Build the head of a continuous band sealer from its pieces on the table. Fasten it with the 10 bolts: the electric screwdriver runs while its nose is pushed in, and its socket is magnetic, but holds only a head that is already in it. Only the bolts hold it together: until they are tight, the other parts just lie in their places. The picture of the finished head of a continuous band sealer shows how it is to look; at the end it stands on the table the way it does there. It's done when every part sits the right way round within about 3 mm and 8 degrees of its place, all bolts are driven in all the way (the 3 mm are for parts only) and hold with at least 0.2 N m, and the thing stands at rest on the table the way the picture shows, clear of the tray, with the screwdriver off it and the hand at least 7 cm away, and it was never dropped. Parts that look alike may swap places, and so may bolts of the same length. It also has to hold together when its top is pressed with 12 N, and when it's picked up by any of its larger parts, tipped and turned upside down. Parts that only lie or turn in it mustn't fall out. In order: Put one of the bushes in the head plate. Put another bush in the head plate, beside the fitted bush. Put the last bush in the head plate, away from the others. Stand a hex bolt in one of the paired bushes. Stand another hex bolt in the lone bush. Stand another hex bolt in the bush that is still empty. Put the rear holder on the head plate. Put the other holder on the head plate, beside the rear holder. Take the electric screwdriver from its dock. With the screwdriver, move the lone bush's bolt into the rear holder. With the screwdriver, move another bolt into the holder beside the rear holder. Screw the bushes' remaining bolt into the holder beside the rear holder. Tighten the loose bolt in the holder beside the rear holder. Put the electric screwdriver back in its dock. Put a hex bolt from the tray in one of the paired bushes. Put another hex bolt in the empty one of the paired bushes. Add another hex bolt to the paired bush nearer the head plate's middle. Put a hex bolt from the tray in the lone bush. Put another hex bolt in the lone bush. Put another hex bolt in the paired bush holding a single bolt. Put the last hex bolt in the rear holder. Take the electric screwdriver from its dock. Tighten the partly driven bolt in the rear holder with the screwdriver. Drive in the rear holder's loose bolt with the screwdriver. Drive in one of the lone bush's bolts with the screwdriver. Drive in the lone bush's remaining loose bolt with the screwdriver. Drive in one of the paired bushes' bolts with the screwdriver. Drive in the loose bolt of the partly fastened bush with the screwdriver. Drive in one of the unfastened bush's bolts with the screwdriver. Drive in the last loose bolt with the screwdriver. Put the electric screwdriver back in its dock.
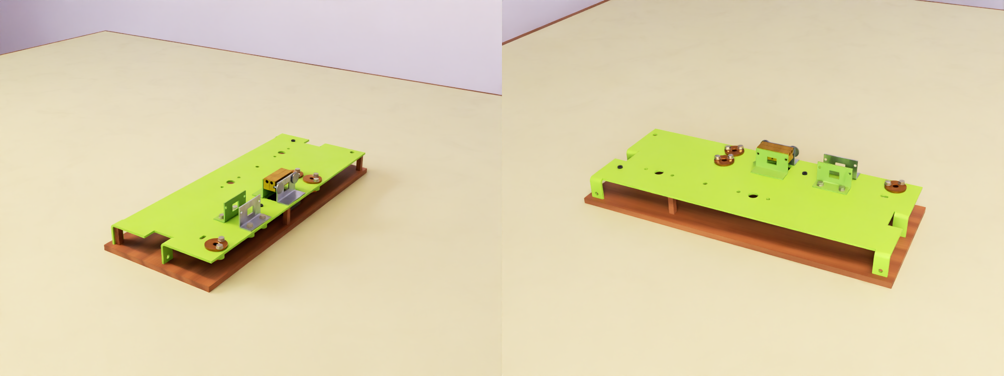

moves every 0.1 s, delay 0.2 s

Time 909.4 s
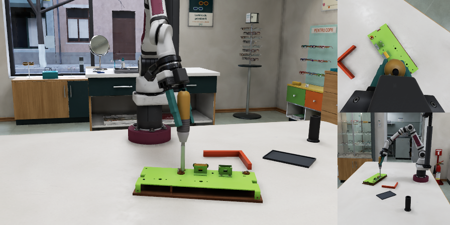C511 R512553473526592471427500432035

R500503501
hold
hold
hold
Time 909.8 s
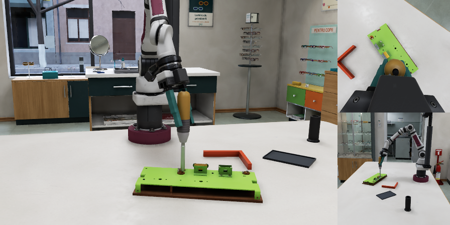C511 R512553473527592471427500432035

hold
hold
hold
hold
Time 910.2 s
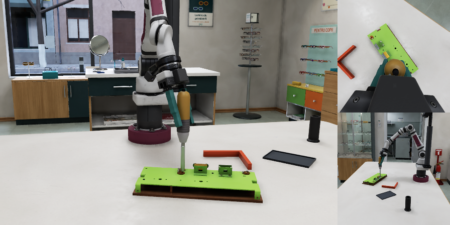C511 R512553473526592471427500432035

hold
hold
hold
hold
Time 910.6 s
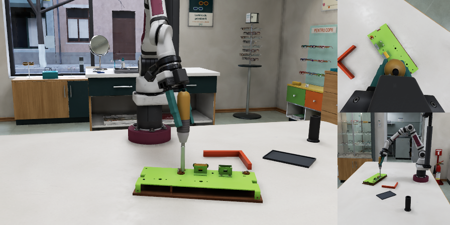C511 R512553473526592471427500432035

hold
hold
hold
hold
